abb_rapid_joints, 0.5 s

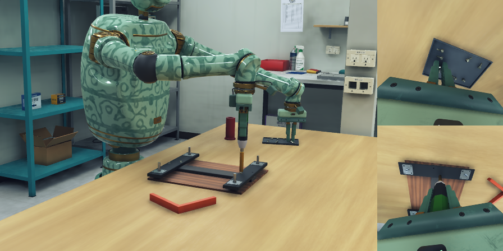R joints 91 35 -77 70 119 -115 52, 606 -263 162, 0 0 -100, 35 -94 0, 30. L joints 75 40 -76 62 103 -94 163, 592 350 17, 0 -1 -100, -91 -41 0, 8. Torso joints 276. Base. Camera 1163 -1779 502, -43 88 -20, 90 44 2
T_ROB_R: MoveAbsJ [90.6,35.4,-77.4,70.3,118.8,-115.2,51.7], vmax, fine, tool0;
T_ROB_R: g_MoveTo 29.6;
T_ROB_L: MoveAbsJ [74.7,40.5,-76.0,61.8,102.7,-94.0,162.6], vmax, fine, tool0;
T_ROB_L: g_MoveTo 8.4;
Set_torso [275.8];
Set_base [0.0,0.0,0.0];

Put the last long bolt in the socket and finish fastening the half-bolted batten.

T_ROB_R: MoveAbsJ [90.7,35.4,-77.4,70.4,119.0,-115.3,51.8], vmax, fine, tool0;
T_ROB_R: g_MoveTo 0.5;
T_ROB_L: MoveAbsJ [75.1,41.6,-75.8,64.3,103.2,-95.1,161.6], vmax, fine, tool0;
T_ROB_L: g_MoveTo 7.2;
